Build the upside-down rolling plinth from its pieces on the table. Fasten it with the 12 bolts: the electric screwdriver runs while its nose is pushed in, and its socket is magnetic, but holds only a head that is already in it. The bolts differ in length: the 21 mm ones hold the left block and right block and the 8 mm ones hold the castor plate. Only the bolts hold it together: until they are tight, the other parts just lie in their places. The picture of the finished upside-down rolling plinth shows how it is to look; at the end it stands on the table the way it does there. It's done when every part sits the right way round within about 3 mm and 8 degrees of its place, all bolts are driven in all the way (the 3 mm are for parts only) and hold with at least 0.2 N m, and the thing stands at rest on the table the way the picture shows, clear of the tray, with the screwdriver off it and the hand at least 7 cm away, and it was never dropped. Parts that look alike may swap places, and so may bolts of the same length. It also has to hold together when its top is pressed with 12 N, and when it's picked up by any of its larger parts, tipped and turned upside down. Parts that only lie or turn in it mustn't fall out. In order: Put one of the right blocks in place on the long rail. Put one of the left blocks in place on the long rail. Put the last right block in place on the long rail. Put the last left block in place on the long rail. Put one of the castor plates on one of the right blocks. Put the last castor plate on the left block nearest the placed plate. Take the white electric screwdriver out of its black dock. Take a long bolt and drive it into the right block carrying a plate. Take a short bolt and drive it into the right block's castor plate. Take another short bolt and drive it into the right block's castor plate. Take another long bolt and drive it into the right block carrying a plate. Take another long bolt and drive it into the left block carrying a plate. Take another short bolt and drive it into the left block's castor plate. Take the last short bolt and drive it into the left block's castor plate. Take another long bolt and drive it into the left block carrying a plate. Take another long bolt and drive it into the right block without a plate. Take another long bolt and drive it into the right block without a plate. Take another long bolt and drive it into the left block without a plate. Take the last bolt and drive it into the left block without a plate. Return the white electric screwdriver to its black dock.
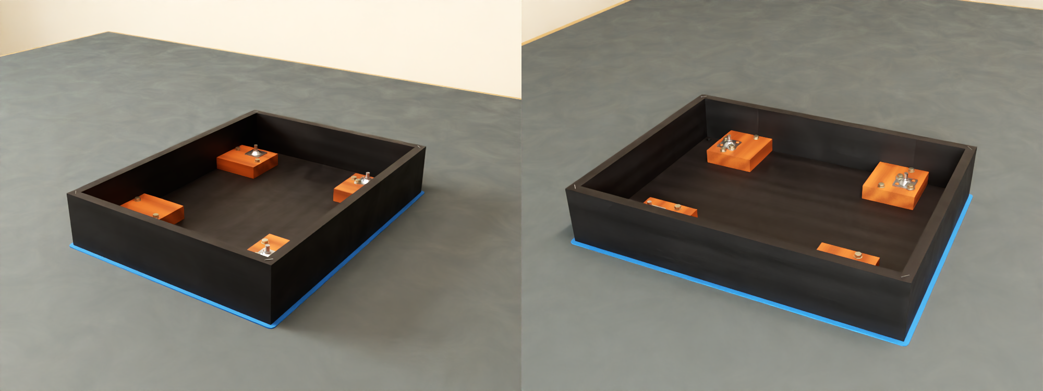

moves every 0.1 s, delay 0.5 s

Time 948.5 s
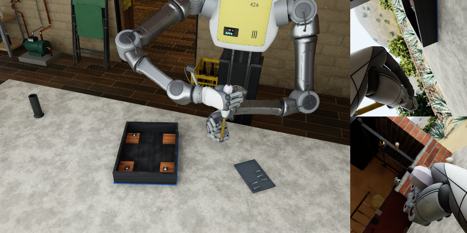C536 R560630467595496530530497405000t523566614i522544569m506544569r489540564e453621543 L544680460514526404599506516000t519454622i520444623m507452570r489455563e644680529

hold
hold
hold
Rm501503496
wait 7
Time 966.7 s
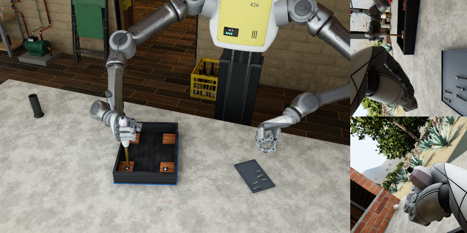C536 R473659452598496480480497402000t523566614i522544569m506544569r489540564e443629565 L583683448477567429596505473000t519453622i520446623m507452570r489454562e698633506

R501503501 Lt502481490
Lt502481490
Lt502481490
Lt502481490
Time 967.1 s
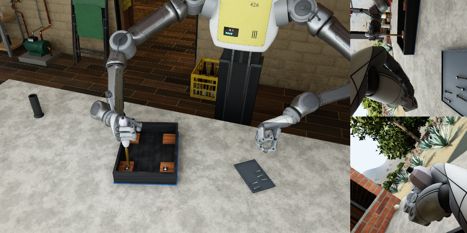C536 R474660452598495480480496402000t523566614i522545569m506544569r489540564e443630564 L583683448477567429596505473000t519453622i520446623m507452570r489454562e698633507

Rr499507494 Lt502481490
Lt502481490
Ri501506493m500503497 Lt502481490
Lt502481490
Lt502481490
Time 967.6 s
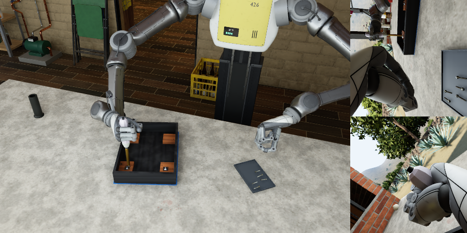C536 R474660452598496480480497402000t523566614i522545569m505544569r489540564e443630564 L583683448477567429596505473000t519453622i520446623m507452570r489454562e698633506

Rm501504497 Lt502481490
Lt502481490
Rr499507493 Lt502481490
Rm500503496 Lt502481490
Lt502481490
Lt502481490
Lt502481490
Lt502481490
Lt502481490
Lt502481490
Rr500507493 Lt502481490
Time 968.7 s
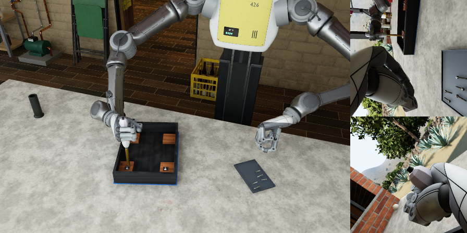C536 R474660452598496480480497402000t523566614i522545569m506543569r489540564e443630564 L583683448477567429596505473000t519453622i520446623m507452570r489454562e698633506

Lt502481490
Lt502481490
Lt502481490
Lt502481490
Lt502481490
Rm499504497 Lt502481490
Lt502481490
Lt502481490
Lt502481490
Rr499507493 Lt502481490
R500500501 Lt502481490
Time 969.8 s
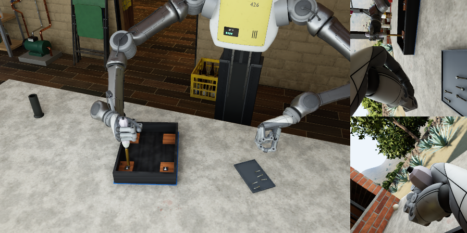C536 R474660452598496480480497402000t523566614i522545569m506544569r490540564e443630564 L583683448477567429596505473000t519453622i520446623m507452570r489454562e698633506

R500498501m500503496 Lt502481490
R500496502 Lt502481490
R501496502 Lt502481490
Ri501507494 Lt502481490
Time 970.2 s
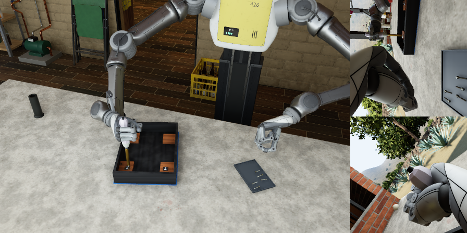C536 R474660452598496480480497402000t523566614i522545569m505544569r490540564e443630564 L583683448477567429596505473000t519453622i520446623m507452570r489454562e698633506

R501498501m501504496 Lt502481490
R501500501 Lt502481490
R501501501 Lt502481490
R501501501 Lt502481490
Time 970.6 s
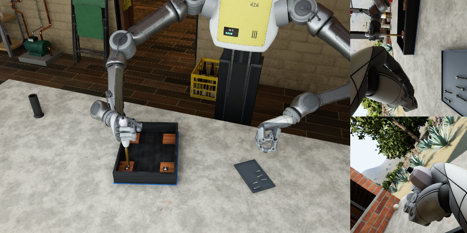C536 R474659452598496480480497402000t523566614i522544569m505543569r489540564e442629565 L583683448477567429596505473000t519453622i520446623m507452570r489454562e698633506

R501502501m500504497r499507494 Lt502481490
R501503501 Lt502481490
Lt502481490
Lt502481490
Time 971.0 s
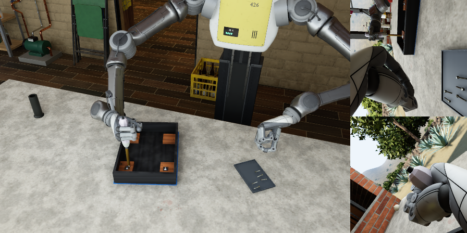C536 R474660452598495480480497402000t523566614i522545569m506543569r489540564e443630564 L583683448477567429596505473000t519453622i520446623m507452570r489454562e698633507

Lt502481490
Lt502481490
Rr499507493 Lt502481490
Lt502481490
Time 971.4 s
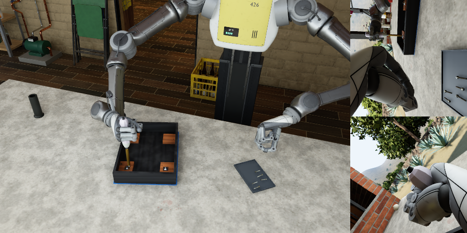C536 R474660452598496480480496402000t523566614i522545569m506544569r489540564e443630564 L583683448477567429596505473000t519453622i520446623m507452570r489454562e698633506

Lt502481490
Rm499503496 Lt502481490
Ri501506493 Lt502481490
Lt502481490
Lt502481490
Lt502481490
Lt502481490
Lt502481490
Lt502481490
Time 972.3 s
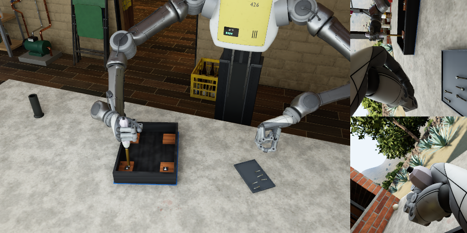C536 R474660452598497480480497402000t523566614i522545569m505543569r489540564e443630564 L583683448477567429596505473000t519453622i520446623m507452570r489454562e698633506

Rm500503496r500507493 Lt502481490
Ri500506494 Lt502481490
Lt502481490
Rm501504496 Lt502481490
Lt502481490
Lt502481490
Rr499507493 Lt502481490
Rm500504497 Lt502481490
Lt502481490
Lt502481490
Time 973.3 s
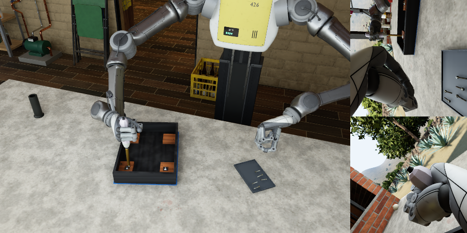C536 R474660452598497480480497402000t523566614i522545569m506543569r490540564e443630564 L583683448477567429596505473000t519453622i520446623m507452570r489454562e698633506

Lt502481490
Lt502481490
Rm499503496 Lt502481490
Lt502481490
Lt502481490
Lt502481490
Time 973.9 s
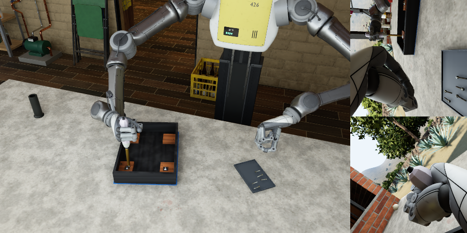C536 R474660452598497480480496402000t523566614i522545569m506544569r489540564e443630564 L583683448477567429596505473000t519453622i520446623m507452570r489454562e698633506

R500499502 Lt502481490
R500496501 Lt502481490
R500496501 Lt502481490
R500496502 Lt502481490
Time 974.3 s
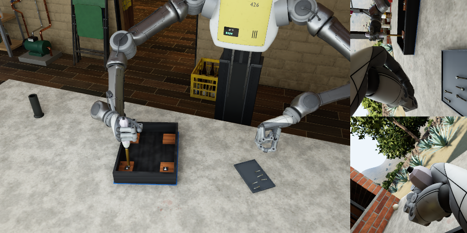C536 R474660452598497480480497402000t523566614i522545569m505543569r489540564e443630564 L583683448477567429596505473000t519453622i520446623m507452570r489454562e698633506

R501497503 Lt502481490
R502499502m501504497 Lt502481490
R501500501 Lt502481490
R501501501 Lt502481490
R501502501 Lt502481490
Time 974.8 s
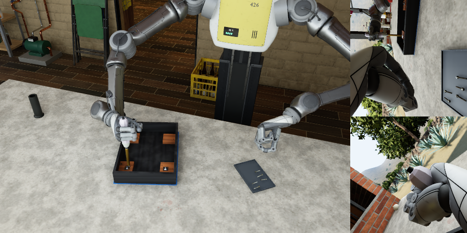C536 R474659452598496480480497402000t523566614i522545569m505543569r489540564e443629565 L583683448477567429596505473000t519453622i520446623m507452570r489454562e698633506

R501502502i501506494 Lt502481490
Lt502481490
Lt502481490
R501499501 Lt502481490
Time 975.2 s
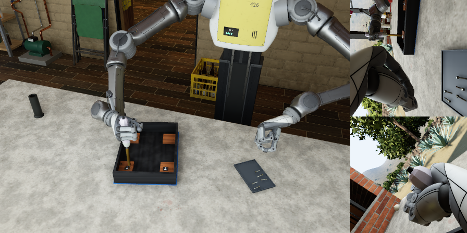C536 R474659452598495480480497402000t523566614i522545569m506544569r489540564e443630565 L583683448477567429596505473000t519453622i520446623m507452570r489454562e698633507

Lt502481490
Lt502481490
Rr499507494 Lt502481490
Rm499503496 Lt502481490
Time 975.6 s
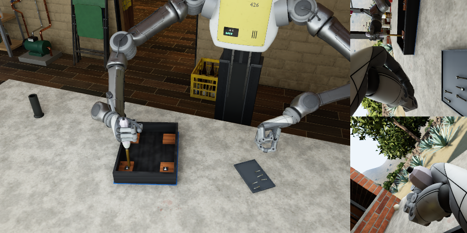C536 R474661453598495480480496402000t523566614i522545569m506544569r489540564e443630564 L583683448477567429596505473000t519453622i520446623m507452570r489454562e698633507

Lt502481490
Lt502481490
Lt502481490
Lt502481490
Lt502481490
Rm501504496 Lt502481490
Lt502481490
Rr500507493 Lt502481490
Lt502481490
Lt502481490
Rm500504497 Lt502481490
Lt502481490
Lt502481490
Ri501506493 Lt502481490
Rr499507493 Lt502481490
Lt502481490
Lt502481490
Lt502481490
Lt502481490
Lt502481490
Lt502481490
Rm499503496 Lt502481490
Lt502481490
Lt502481490
Lt502481490
Lt502481490
Lt502481490
Rm501504496 Lt502481490
Lt502481490
Ri500507494 Lt502481490
Lt502481490
Lt502481490
Lt502481490
Lt502481490
Lt502481490
Lt502481490
Rm500504497 Lt502481490
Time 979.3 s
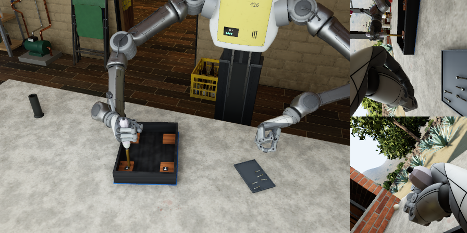C536 R474661452598496480480496402000t523566614i522545569m506544569r489540564e443631564 L583683448477567429596505473000t519453622i520446623m507452570r489454562e698633507

Lt502481490
Lt502481490
Lt502481490
Lt502481490
Ri501506493 Lt502481490
Lt502481490
Lt502481490
Lt502481490
Lt502481490
Lt502481490
Rm499503496 Lt502481490
Lt502481490
Lt502481490
Ri501506494 Lt502481490
Rm500503496 Lt502481490
Lt502481490
Rm501503496 Lt502481490
Lt502481490
Lt502481490
Rm500504497 Lt502481490
Lt502481490
Lt502481490
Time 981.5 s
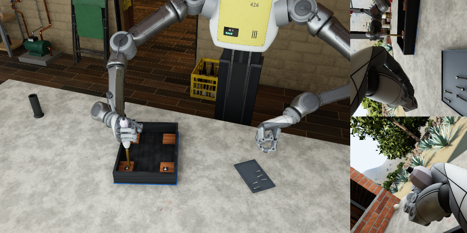C536 R474661452598496480480496402000t523566614i522545569m506544569r489540564e443630564 L583683448477567429596505473000t519453622i520446623m507452570r489454562e698633507

Lt502481490
Lt502481490
Lt502481490
L500500501501498500500t502481490
L500501501504491499500t502481490
L499502500506484499500t502483492i503515491m500499499r500499499
L498504500509477499500t502482491i503516490r500500499
L499505500511472499500t502485493i503514492r500500499e476529500
L499504500511471500500t502485493r500500501
L498504499511470501500t502484492i503514491m500501501r500500501
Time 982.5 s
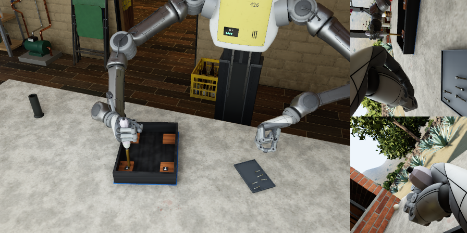C536 R474661452598496480480496402000t523566614i522545569m506544569r489540564e443631564 L583684448481569430598505479000t519453622i520446623m507452570r489454562e697635507

L499505499511470502500t502486493i503512493m500501502
L500504499510470503500t501492496i502507496r500501501
L501504499509471505500t500496498i501503498m500500502r500501503
L501505498509471506500t500502499i500497500m500500505r500502507
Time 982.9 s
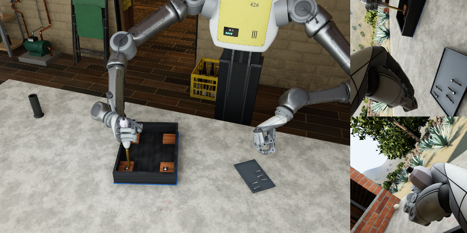C536 R474661452598496480480496402000t523566614i522545569m506544569r489540564e443631564 L584687448506579439599505516000t519453622i520446623m507451569r489454561e688646508

L501505498509470506500t499505500i499494501m500500507r500502507
L501505498508470507500t499503500i499497501m500500507r500501506e469518504
L502506498507470508500t499504501i499497501m500501504
L503506498506471509500i499498500m500500502
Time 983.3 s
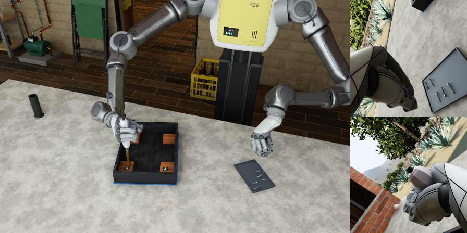C536 R474661452598496480480496402000t523566614i522545569m506544569r489540564e443630564 L584689448523588459582505556000t519453622i521446623m507453571r489455563e676657509

L503505499504471510500
Rm500503496 L504505499503470510500t500501500
L504507499503470510500e476514511
L504507499501471511500i500499500
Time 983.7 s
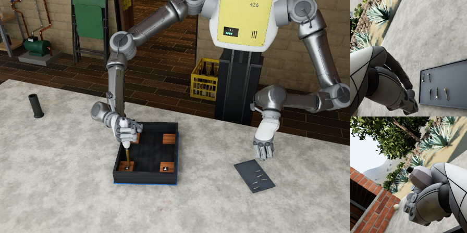C536 R474661452598495480480496402000t523566614i522545569m506544569r489540564e443630564 L585692448526595482550503586000t518458622i520441624m507453579r489457571e664665512

L504506500500471511500
L504508501499471511500t500501499
Rr500507494 L503515501498474509500
L502521501497480507500t500501500
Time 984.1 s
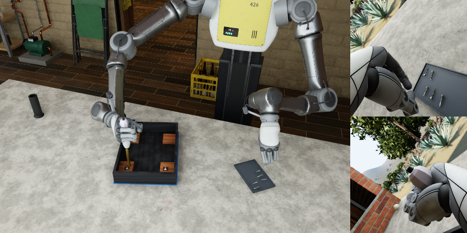C536 R474661453598495480480496402000t523566614i522544569m506543569r489540564e443630564 L586695448515599497509502600000t518459623i519439624m507453580r489457572e653672517

L502523501498489504500e494506510
L502518501499496501500
L502510501
Ri500507494 L501503501
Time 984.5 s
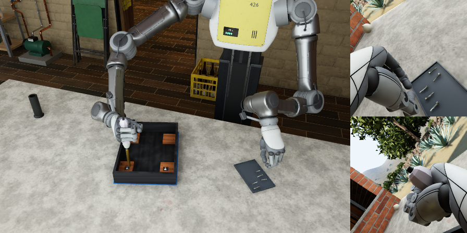C536 R474661453598495480480496402000t523566614i522544569m506543569r489540564e443630564 L586700448499600499469500595000t518460622i519438624m507453580r489457572e644678524

Rr499507493
hold
Rm500504497
hold
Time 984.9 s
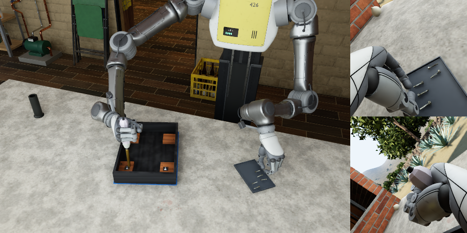C536 R474661452598496480480496402000t523566614i522545569m506543569r490540564e443631564 L586707448496600497459501591000t518461622i519438624m507453580r489457572e643680528

hold
hold
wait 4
Rm500503496
Ri501506493
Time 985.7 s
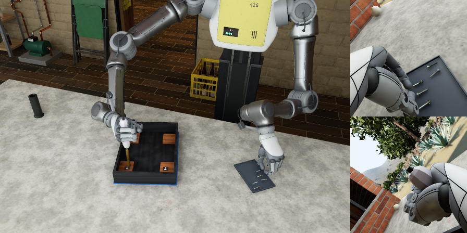C536 R474661453598496480480496402000t523566614i522545569m506544569r489540564e443631564 L586707448496600497459501591000t518461622i519438624m507453580r489457572e643680528

hold
hold
hold
hold
hold
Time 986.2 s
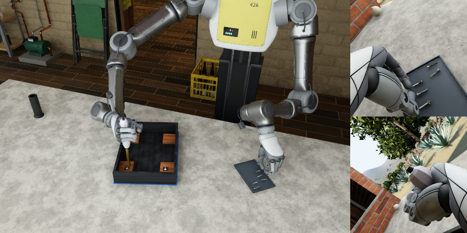C536 R474661453598495480480496402000t523566614i522545569m506544569r489540564e443631564 L586707448496600497459501591000t518461622i519438624m507453580r489457572e643680528

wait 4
Ri501506494
hold
hold
hold
R501499501
R502500501
R502502501
R503502501
R503502501
hold
hold
hold
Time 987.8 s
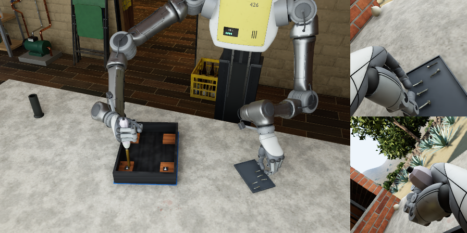C536 R474661453598496480480496402000t523566614i522545569m506543569r489540564e443631564 L586707448496600497459501591000t518461622i519438624m507453580r489457572e643680528

hold
hold
R501502501 L500500500
L495504499
L490509498
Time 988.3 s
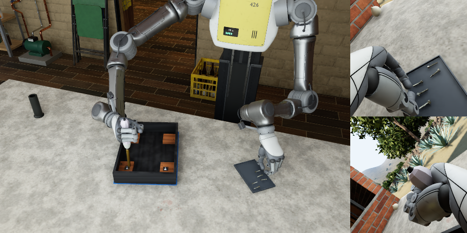C536 R475661452598497480480496402000t523566614i522545569m506543569r489540564e443631564 L586707448496600497459501591000t518461622i519438624m507453580r489457572e643680528

L492512498
R501502501m500504497 L496511499500500501500
R501502501 L499507500
hold
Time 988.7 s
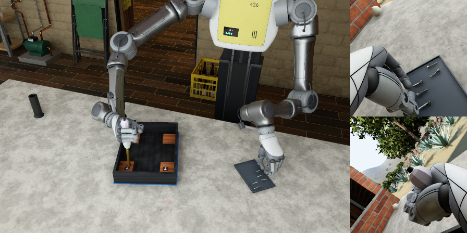C536 R475662452598497480480496402000t523566614i522545569m506543569r489540564e443631564 L586708448496600497459501591000t518461622i519438624m507453580r489457572e643680528

R501502501r499507492
hold
R501503501
Rr499507493
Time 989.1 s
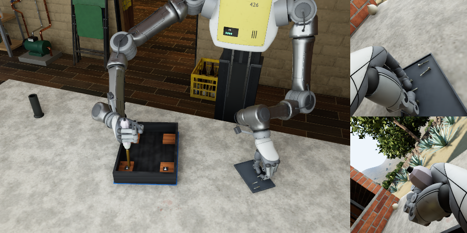C536 R475662452598497480480496402000t523566614i522545569m506544569r489540564e444631564 L583713447496600498459500591000t518461622i519438624m507453580r489457572e640680528

R500502502 L501501500
R500502502 L501502500
L500502501
R500503501 L500503501
